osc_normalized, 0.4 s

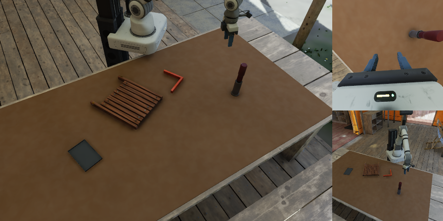R 589 -115 1011, 8 4 -100, 41 -91 0, 56. Base. Camera 570 -1311 1849, -16 60 -78, 96 27 1

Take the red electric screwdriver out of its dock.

[0.244, -0.312, 0.073, -0.018, 0.048, -0.440, -0.01, 0.000, 0.000, 0.000]
